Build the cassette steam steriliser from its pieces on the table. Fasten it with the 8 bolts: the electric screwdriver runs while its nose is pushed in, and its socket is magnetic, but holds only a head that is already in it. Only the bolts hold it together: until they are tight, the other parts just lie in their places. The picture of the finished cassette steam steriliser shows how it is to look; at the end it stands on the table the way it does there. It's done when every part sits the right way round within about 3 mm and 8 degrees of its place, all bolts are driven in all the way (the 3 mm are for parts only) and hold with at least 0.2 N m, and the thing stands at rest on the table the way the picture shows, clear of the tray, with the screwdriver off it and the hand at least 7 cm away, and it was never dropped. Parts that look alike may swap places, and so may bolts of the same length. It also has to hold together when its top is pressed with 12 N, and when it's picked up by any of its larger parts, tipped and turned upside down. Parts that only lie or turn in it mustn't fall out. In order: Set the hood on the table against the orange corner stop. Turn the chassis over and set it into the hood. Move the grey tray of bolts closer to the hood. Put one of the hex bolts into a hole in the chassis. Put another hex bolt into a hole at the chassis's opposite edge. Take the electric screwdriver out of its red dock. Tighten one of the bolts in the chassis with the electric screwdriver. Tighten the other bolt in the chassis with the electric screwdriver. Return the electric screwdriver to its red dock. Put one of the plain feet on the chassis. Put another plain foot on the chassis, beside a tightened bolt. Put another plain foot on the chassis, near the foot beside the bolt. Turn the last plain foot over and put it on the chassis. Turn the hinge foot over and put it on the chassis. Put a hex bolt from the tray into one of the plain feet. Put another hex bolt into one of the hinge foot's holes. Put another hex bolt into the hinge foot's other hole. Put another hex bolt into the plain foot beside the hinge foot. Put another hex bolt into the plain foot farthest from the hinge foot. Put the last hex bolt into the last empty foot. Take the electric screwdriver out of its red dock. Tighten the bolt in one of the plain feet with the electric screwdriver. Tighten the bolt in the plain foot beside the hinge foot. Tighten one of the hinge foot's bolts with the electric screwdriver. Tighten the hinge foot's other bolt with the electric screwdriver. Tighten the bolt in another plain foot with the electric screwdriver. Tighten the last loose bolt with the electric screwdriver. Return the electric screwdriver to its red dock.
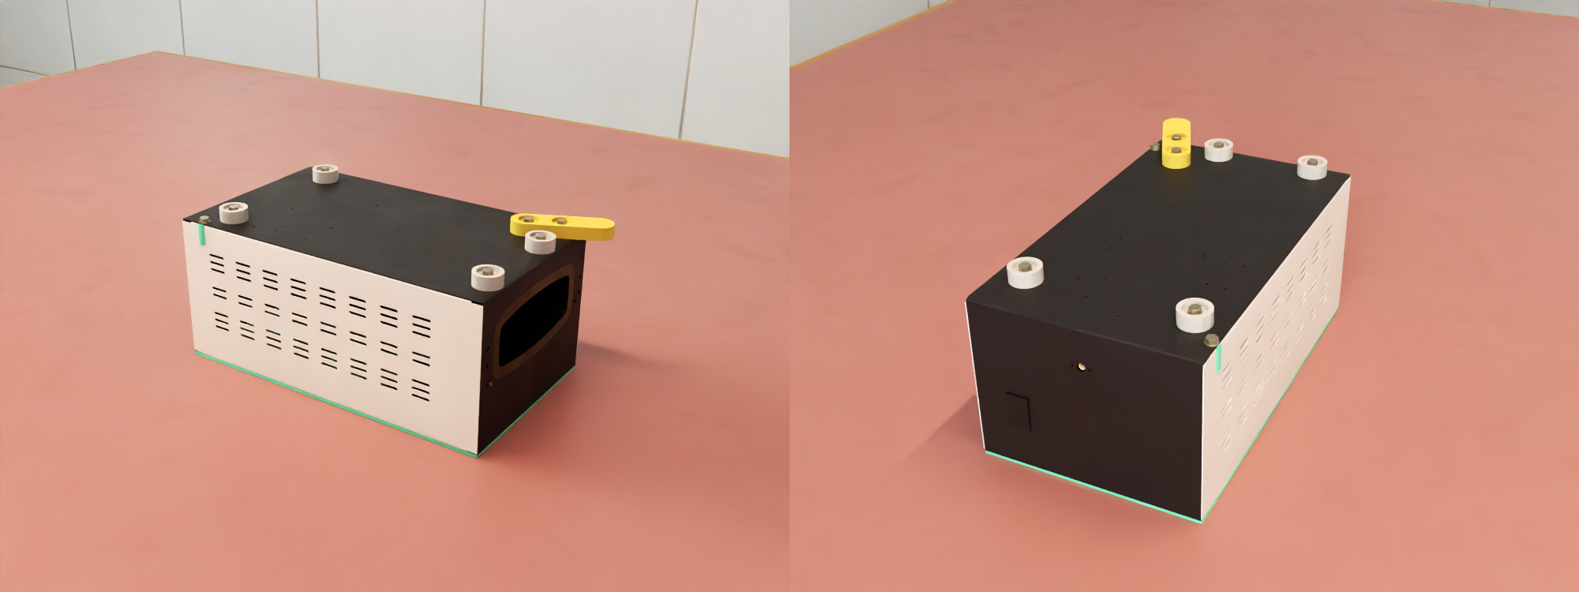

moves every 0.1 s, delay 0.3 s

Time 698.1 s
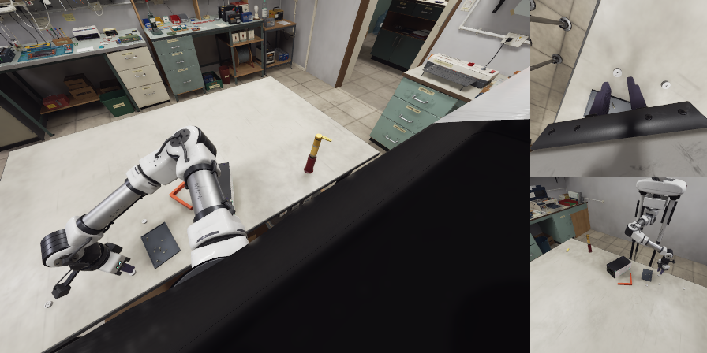C552 R385665276499600500402499522030e455577325 E468552

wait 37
R500502500
R500505499
R500511498
R500516497
R500518497
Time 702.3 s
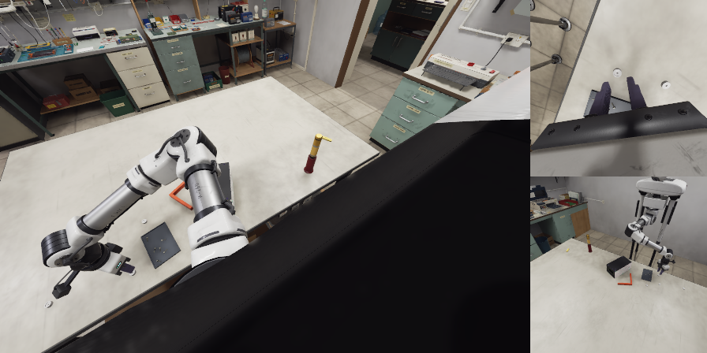C552 R385665276499600500402499522030e455577325 E468552

R499517498500499500500
R500513499
R500509500
R500505500
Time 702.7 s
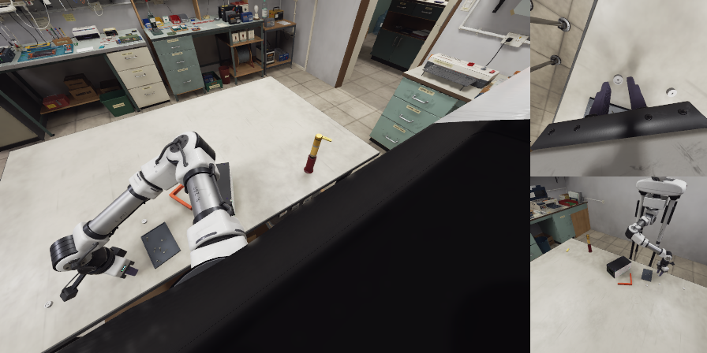C552 R385673275500600500402500521030e453581324 E468552

R500503500
R500502500
hold
hold
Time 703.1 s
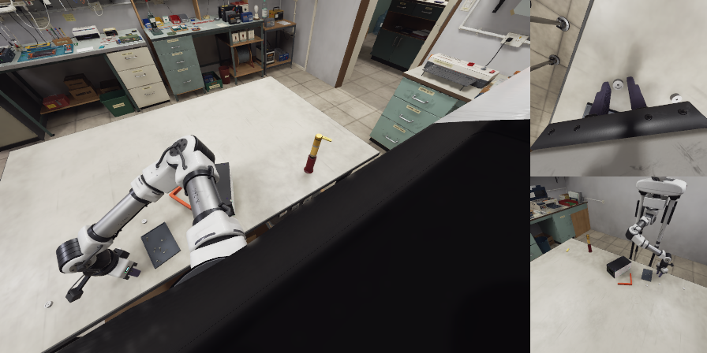C552 R385675275500600500402499521030e453583324 E468552

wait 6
R500501499500500500493
hold
R500501499500500500493
R499500500500500500493
R499500500500500500493
R499501500500500500493
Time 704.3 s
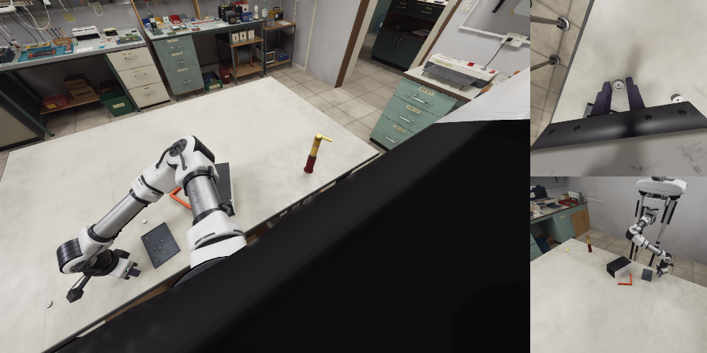C552 R385675275500600500402500521023e452583324 E468552

hold
hold
R500501500500500501493
hold
hold
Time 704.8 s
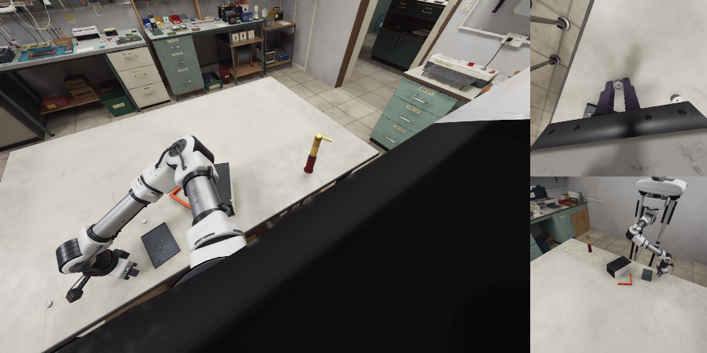C552 R384675275500600500402500521017e452583324 E468552

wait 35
R500500500
R500499500
R500497500
R500493501
R501489501500501500500e503497502
R503483503500503500500
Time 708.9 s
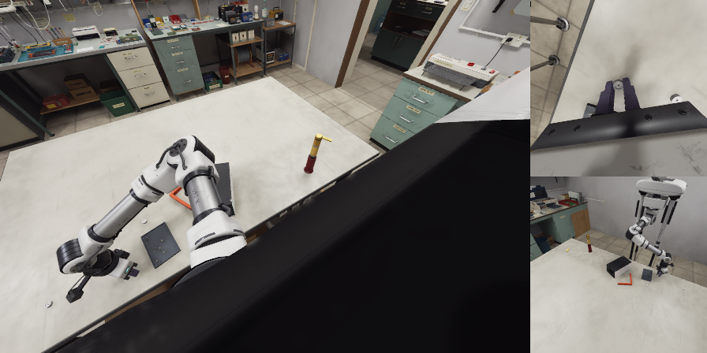C552 R385675274499600500402499521017e453583324 E468552

R507478507500504499500
R512472513500507499500
R518471518500510500500
R523471525500511500500
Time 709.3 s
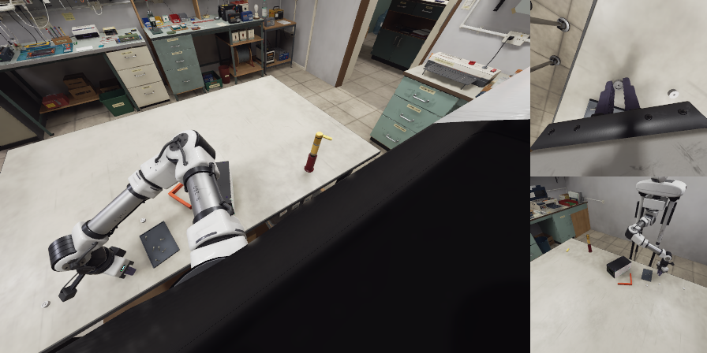C552 R386666275499600500403499524017e456576326 E468552

R528474529499512499500
R530477531499513499500
R531480532500513500500
R532484534500513500500
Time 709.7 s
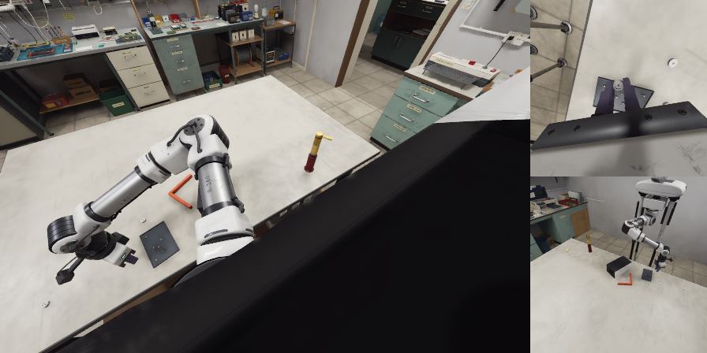C552 R394654284499600500407499537017e471568330 E468552

R532488535500513500500
R533491534500512499500
R534492534500512499500
R534494535500513500500
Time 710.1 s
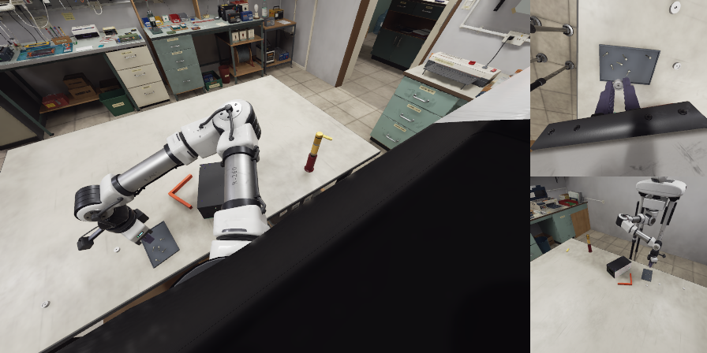C552 R407646299499600500416500555017e491562331 E468552

R534496536500513500500e542498493
R534497536500513499500
R533499535500512499500
R530500532500511500500
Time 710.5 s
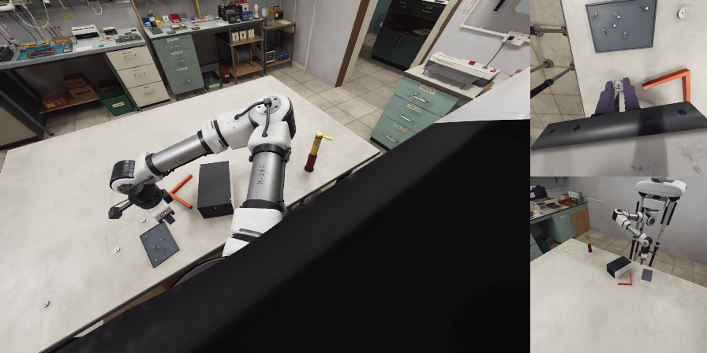C552 R422644314499600500428500570017e510560329 E468552

R525500528500510500500
R518501520500507500500
R511501512500504500500
R505500505
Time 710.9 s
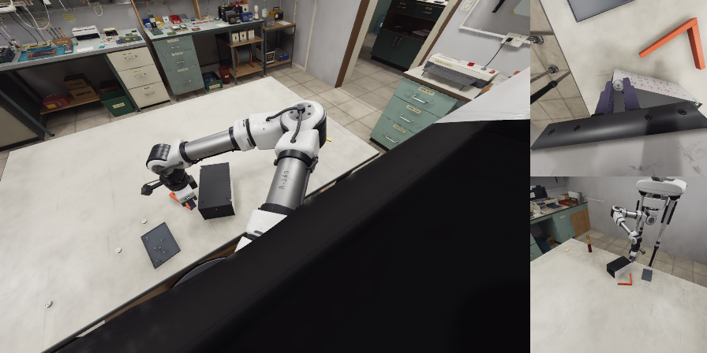C552 R435645328499600499442500581017e524561324 E468552

R502500501
hold
hold
hold
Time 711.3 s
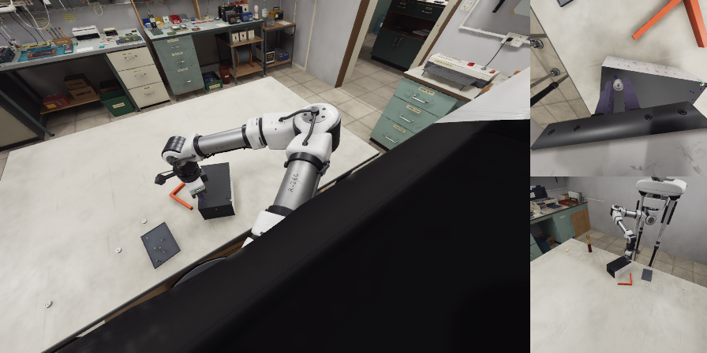C552 R440645333499600499446500584017e526561323 E468552

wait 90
R500501499
R499503499
R499504498
R499505498501500499500
R499505498
R499505498
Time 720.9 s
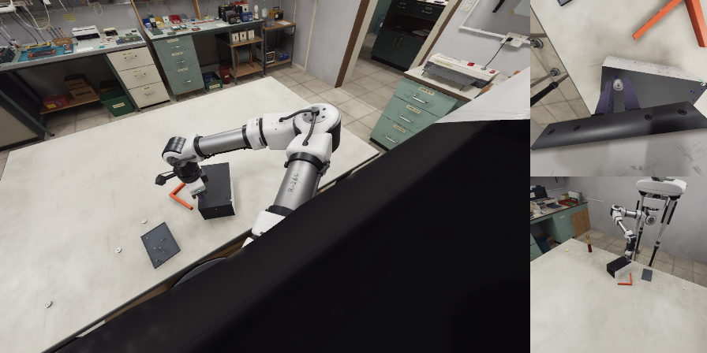C552 R440646332499600499446500584017e526561324 E468552

R500505498
R500505498
R500505499
R500505500
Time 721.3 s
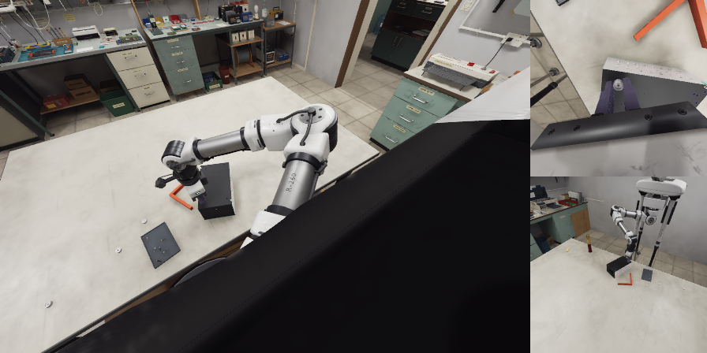C552 R439648332500600500446500584017e525562324 E468552

R500503500
R500502500
R500502500
R500502500
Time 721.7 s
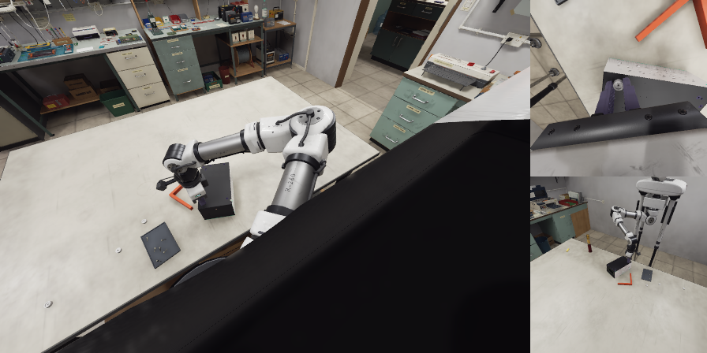C552 R439650331500600500446500584017e525563324 E468552

hold
R500502500
hold
R500500500
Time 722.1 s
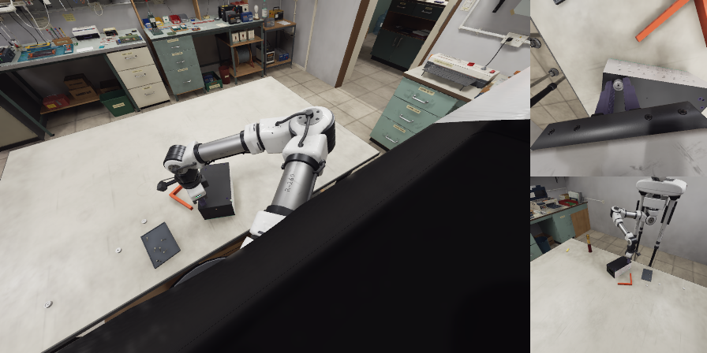C552 R439651331500600500446500584017e525564325 E468552

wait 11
R500500500500500500514
R500500500500500500507
hold
hold
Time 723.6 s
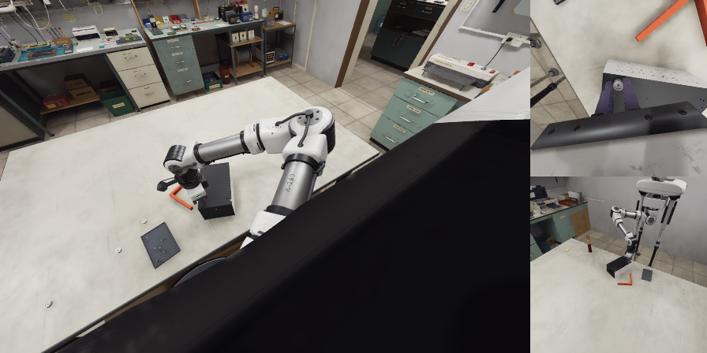C552 R439651331500600500446500584017e525564325 E468552

hold
hold
hold
hold
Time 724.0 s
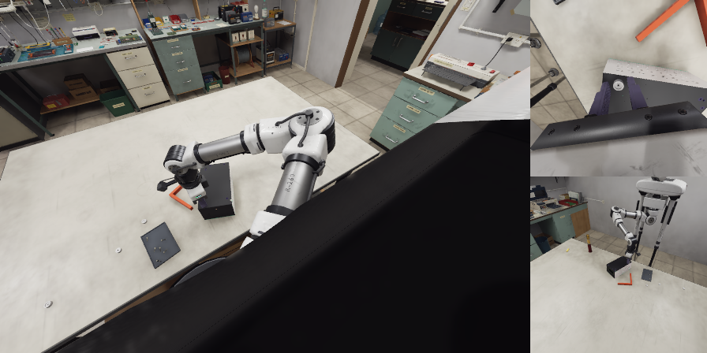C552 R439651331500600500446500584026e525564325 E468552

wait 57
E504500
E523497
E554493
E589488
E618484
E636482
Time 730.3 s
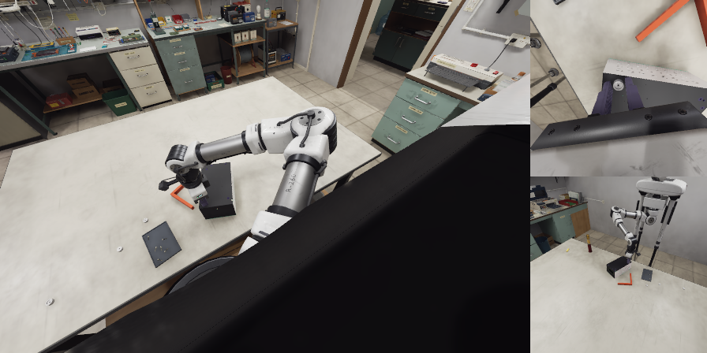C552 R444651334500600500450500587024e529564323 E470552

E639481
E629483
E605486
E570491
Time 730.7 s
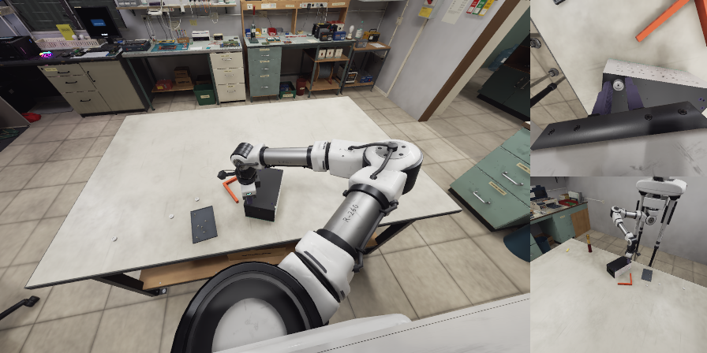C548 R502653346500600500497500600024e571565296 E499548

hold
hold
hold
hold
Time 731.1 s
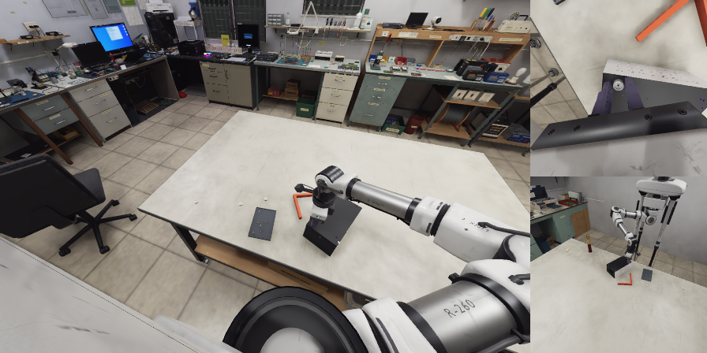C545 R552654334500600500539500592024e594567259 E524545

hold
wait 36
R500498500
R500496500
R500493500
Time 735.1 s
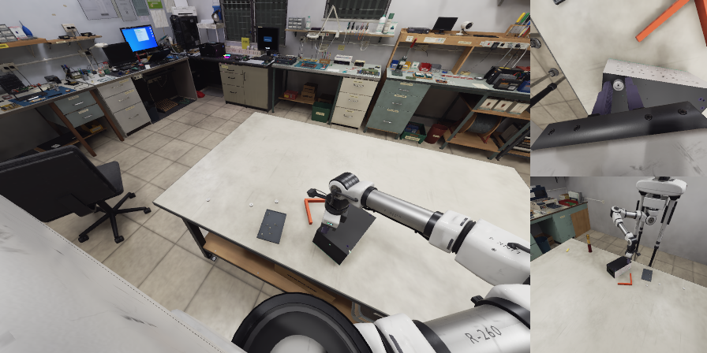C545 R555654332500600500542500591024e595567256 E525545

R498490501
R493488503
R484489507500498500506
R472491512500497500500
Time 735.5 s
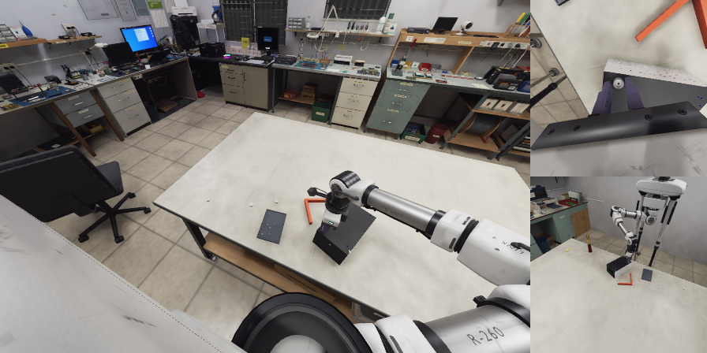C545 R555651332500600500542500591024e595565256 E525545

R462494516500495500500
R456497518500495500500
R452499520500495500500
R450500521500494500500
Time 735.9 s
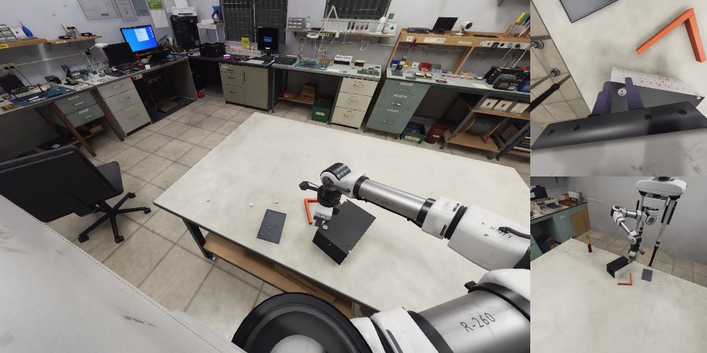C545 R543647337500600500538500593030e593563265 E525545

R450500521500494501500
R451501520500494501500
R451501519500494500500
R451502519500494500500
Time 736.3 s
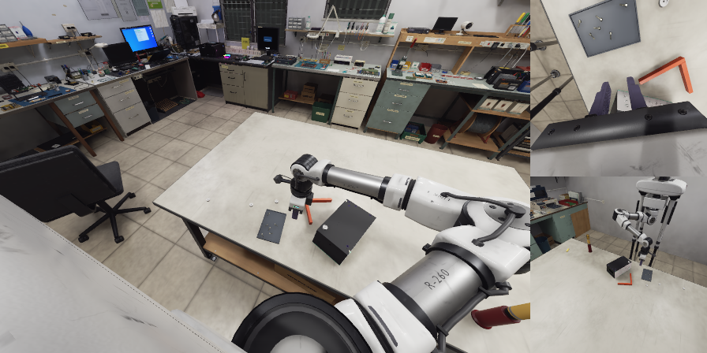C545 R522647345500600500530500595030e585565284 E525545

R452503520501494500500
R452504521501495500500
R451504520501495500500
R450505520500494501500
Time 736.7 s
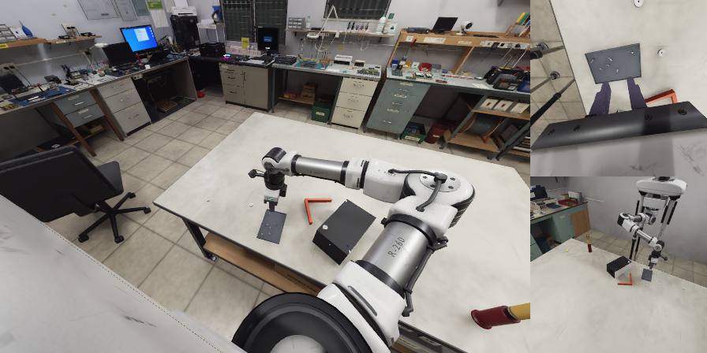C545 R501648354500600500521500598030e572567302 E525545

R451506520500494501500
R452506520501494500500
R452507520501494500500
R452508520501494500500
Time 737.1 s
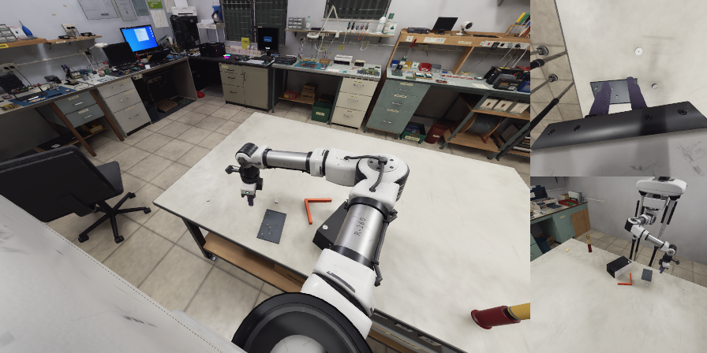C545 R477651363500600499512501599030e555571317 E525545

R453511519501494500500
R454513519501494500500
R454515520500494500500
R454517520500495501500
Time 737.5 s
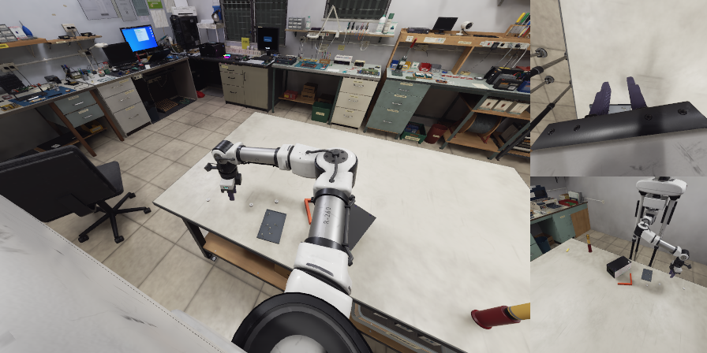C545 R459654371500600500504500600030e536575327 E525545

R457519518501495501500
R463520516501495500500
R471518512501496500500
R481514508501497500500
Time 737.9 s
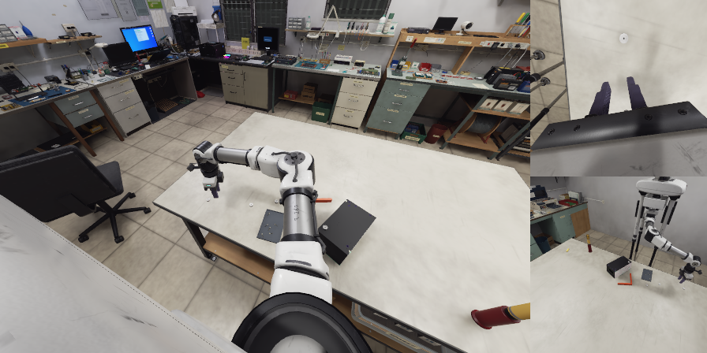C545 R440661379500600500496500600030e514582331 E525545

R491508506
R497503503
R499501501
hold
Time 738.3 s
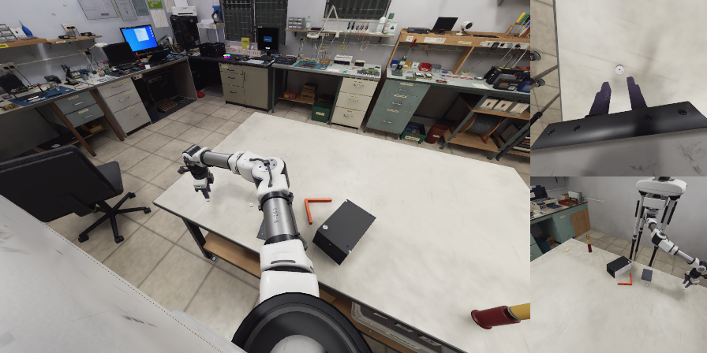C545 R430667382501600500492500600030e502587331 E525545

R500500500
hold
hold
hold
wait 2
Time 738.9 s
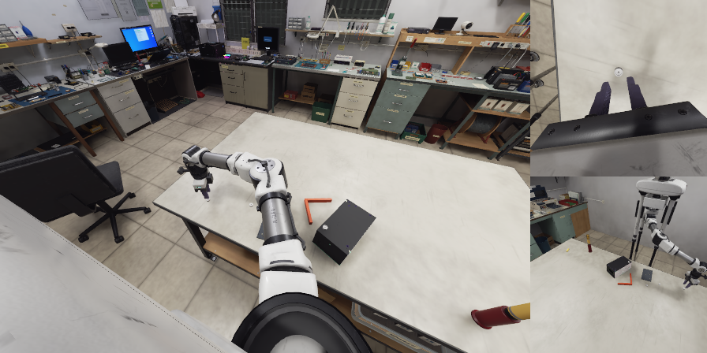C545 R430667383500600500492500600030e502587331 E525545

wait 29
R499503500
R498507501
R497513501
R497518500
R498518500
R498516500
R499512500
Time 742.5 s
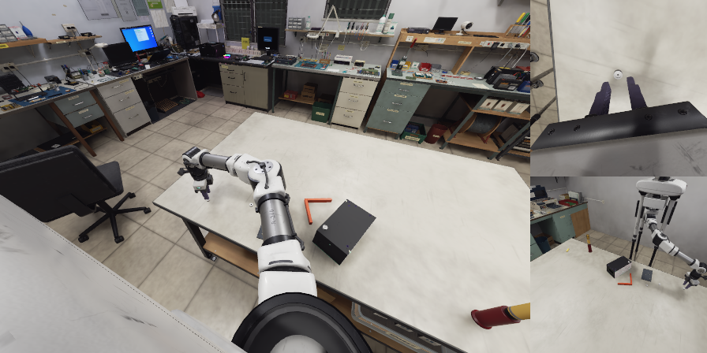C545 R429671383500600500492500600030e499590331 E525545

R500508500
R500505500
R500503500
hold
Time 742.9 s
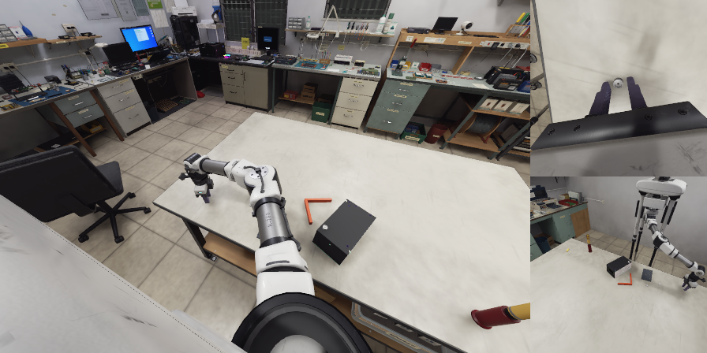C545 R429678383500600500492500600030e498593330 E525545

hold
hold
hold
hold
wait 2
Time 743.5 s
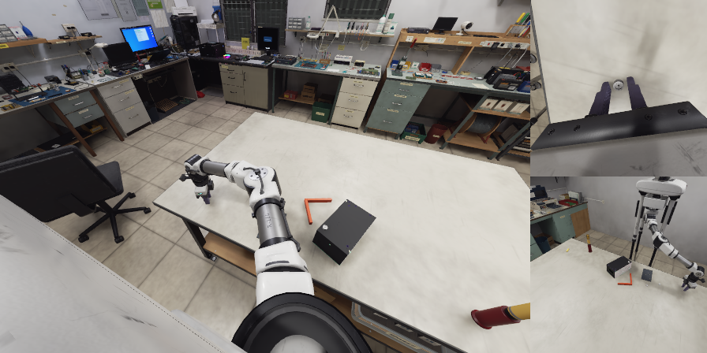C545 R429678383500600500492500600030e497594330 E525545

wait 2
R500501500500499500493
hold
R500501500500500500493
hold
R500501501500500500493
hold
R500501500501500500493
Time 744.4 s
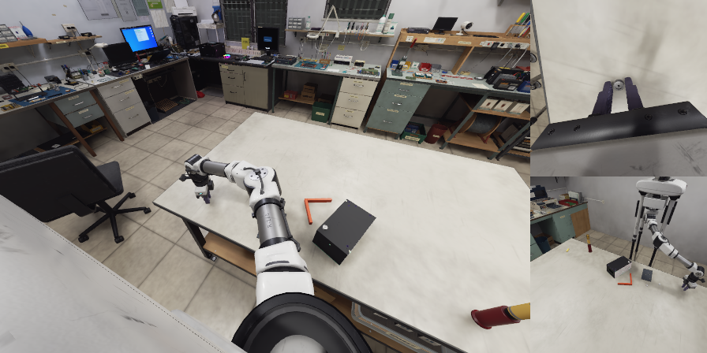C545 R429678383500600500491500600023e497594330 E525545

hold
R500501500500500500493
hold
hold
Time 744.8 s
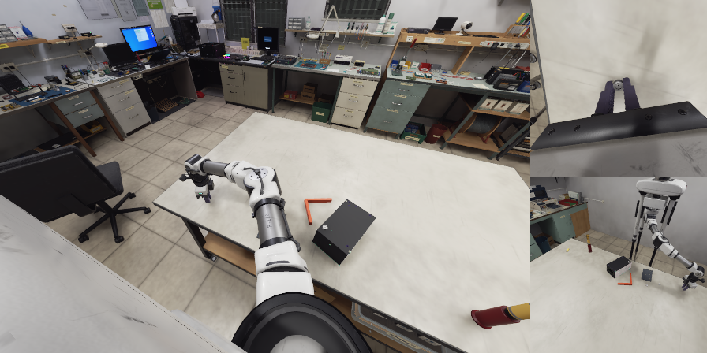C545 R429678383500600501491499600017e498594330 E525545

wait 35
R500500500
R500498500
R500494500
R501490500
R506485499500501500500
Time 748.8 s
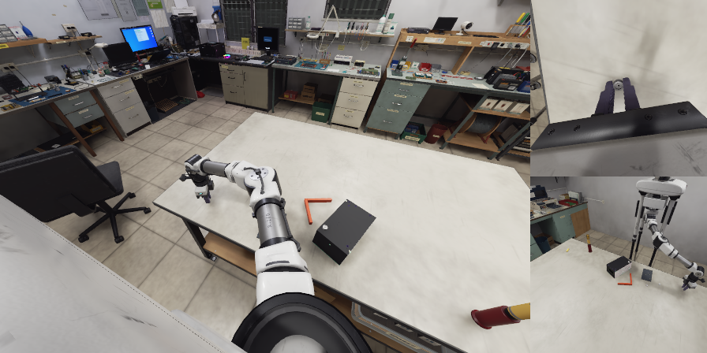C545 R429678383500600500491500600017e498593330 E525545

R513481497500503500500
R525477496500506500500
R536476495499507500500
R544477494499508500500
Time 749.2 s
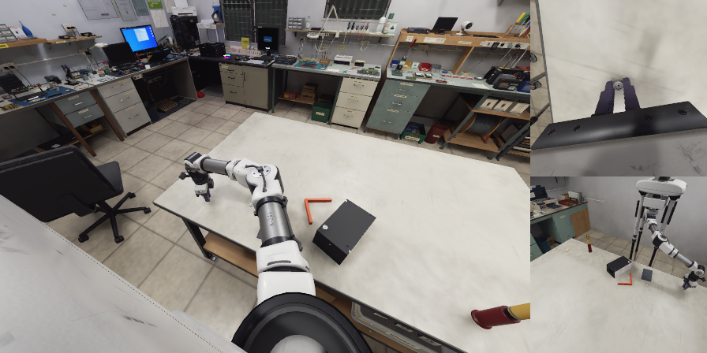C545 R431673383500600501492499600017e503589331 E525545

R549479492499510500500
R552482491499510500500
R553484492499510500500
R554487492499510500500
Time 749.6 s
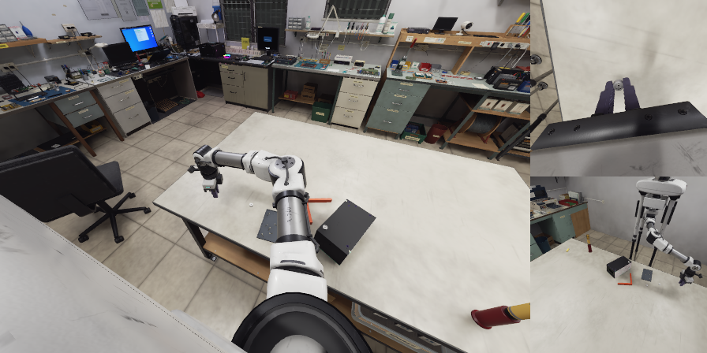C545 R446663380500600501504499600017e522582330 E525545

R554488492500510499500
R554490491500510499500
R554491490499510500500e543494477
R555493491499509500500
